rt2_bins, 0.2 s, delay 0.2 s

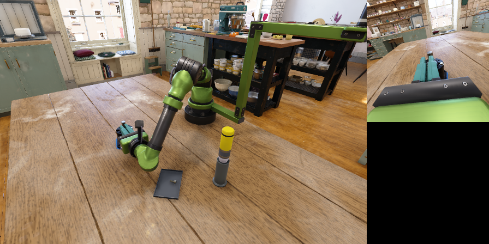R 413 5 88, -5 -100 0, -100 5 0, 8. Camera 601 621 494, -53 -67 -52, -79 61 1

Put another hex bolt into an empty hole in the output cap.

0 127 129 128 128 128 128 255
